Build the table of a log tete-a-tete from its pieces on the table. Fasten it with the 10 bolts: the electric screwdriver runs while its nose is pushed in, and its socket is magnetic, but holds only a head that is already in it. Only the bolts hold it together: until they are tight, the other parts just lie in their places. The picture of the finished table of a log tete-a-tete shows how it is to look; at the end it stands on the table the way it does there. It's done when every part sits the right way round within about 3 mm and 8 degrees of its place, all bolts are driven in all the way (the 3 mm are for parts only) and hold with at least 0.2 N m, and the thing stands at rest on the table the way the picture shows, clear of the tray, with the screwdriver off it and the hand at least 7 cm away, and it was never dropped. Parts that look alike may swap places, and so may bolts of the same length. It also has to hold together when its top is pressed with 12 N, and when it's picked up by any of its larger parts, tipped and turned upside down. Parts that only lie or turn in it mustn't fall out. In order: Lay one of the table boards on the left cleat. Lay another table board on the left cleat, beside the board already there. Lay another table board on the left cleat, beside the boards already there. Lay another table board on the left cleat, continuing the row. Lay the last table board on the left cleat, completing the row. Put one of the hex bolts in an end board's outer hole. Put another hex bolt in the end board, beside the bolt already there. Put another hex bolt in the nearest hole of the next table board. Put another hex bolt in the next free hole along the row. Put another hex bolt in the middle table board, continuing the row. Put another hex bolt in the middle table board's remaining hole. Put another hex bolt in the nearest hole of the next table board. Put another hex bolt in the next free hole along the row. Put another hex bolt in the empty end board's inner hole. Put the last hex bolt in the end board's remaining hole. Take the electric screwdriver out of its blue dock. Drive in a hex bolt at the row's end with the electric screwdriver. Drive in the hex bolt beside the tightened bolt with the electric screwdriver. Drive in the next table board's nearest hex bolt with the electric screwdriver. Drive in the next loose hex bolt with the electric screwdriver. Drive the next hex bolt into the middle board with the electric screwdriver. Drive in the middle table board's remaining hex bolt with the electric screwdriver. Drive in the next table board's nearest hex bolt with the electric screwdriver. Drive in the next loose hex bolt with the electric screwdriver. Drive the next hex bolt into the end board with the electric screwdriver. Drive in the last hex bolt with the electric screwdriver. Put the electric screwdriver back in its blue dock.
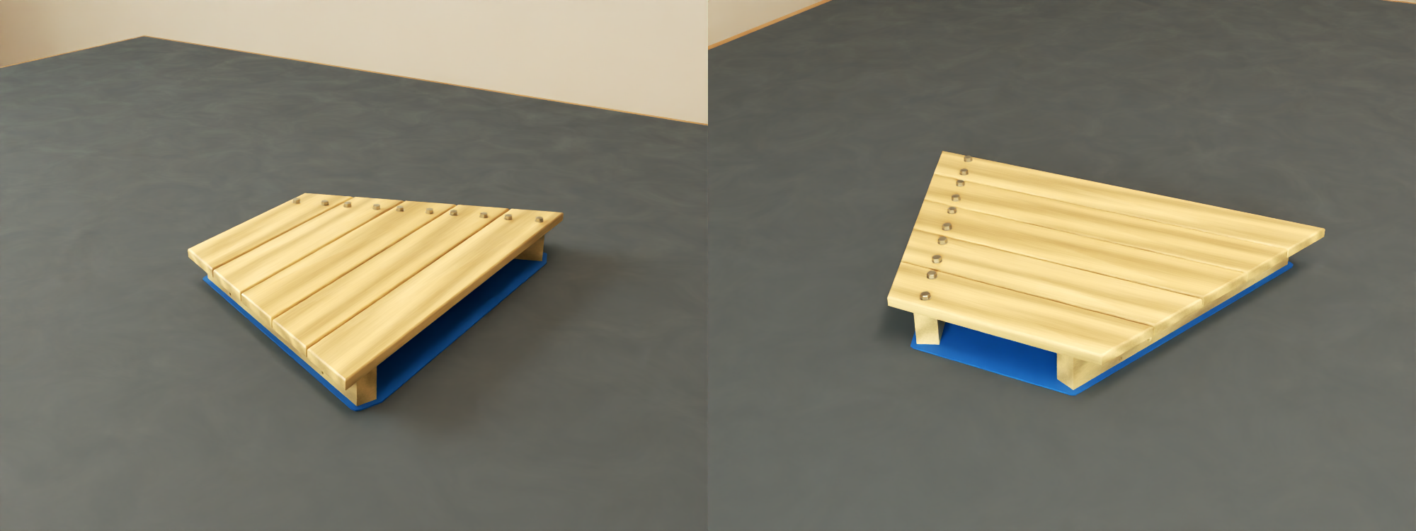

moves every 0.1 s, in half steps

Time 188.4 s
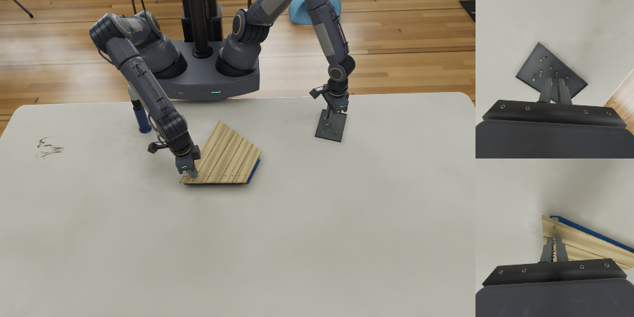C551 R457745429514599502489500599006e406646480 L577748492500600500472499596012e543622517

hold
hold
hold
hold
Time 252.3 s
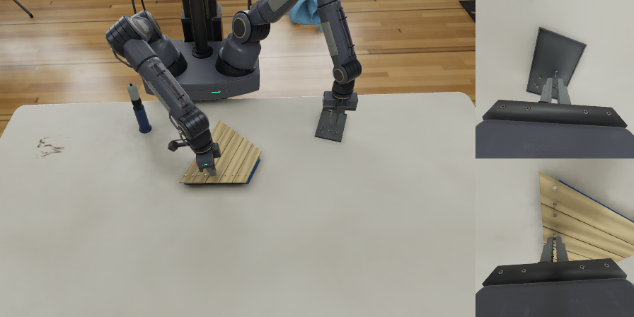C551 R473743429515599501490500599006e417648479 L581747488500600501600500490009e554625525

R499508503
R498498501
hold
hold
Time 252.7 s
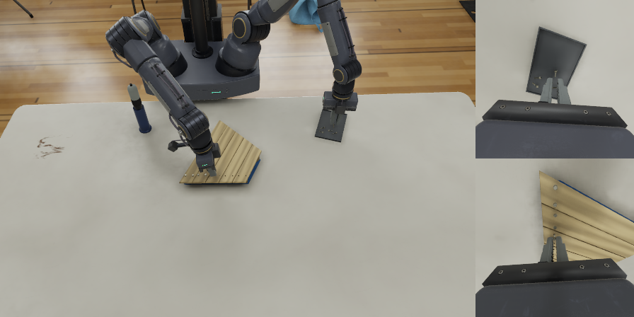C551 R473743429515599501490500599006e417648479 L581748488500600501600500490009e554625525

R499498503
hold
hold
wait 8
R496496502
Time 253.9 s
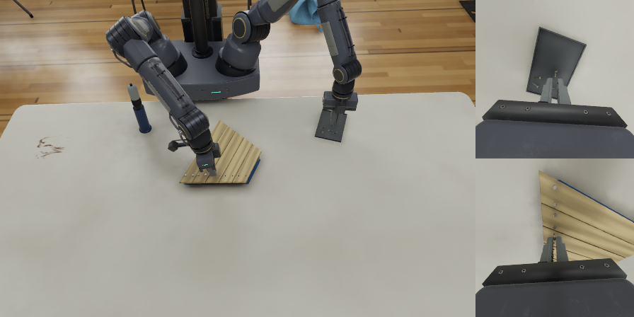C551 R473743429515599501490500599006e417648479 L581747488500600501600500490009e554625525

hold
hold
R499502503
hold
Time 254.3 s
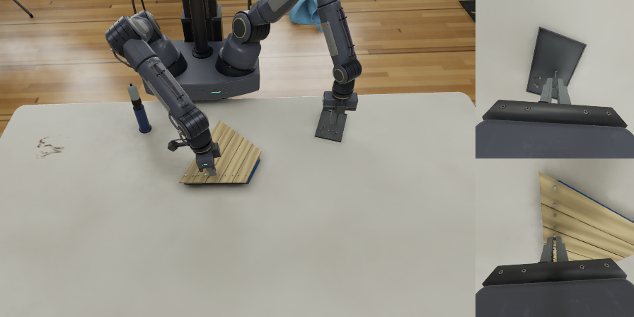C551 R473743429515599501490500599006e416648479 L581747488500600501600500490009e554625525

R498502501
R498502501
hold
R498504501
R498506501
R496508502
R498498501
hold
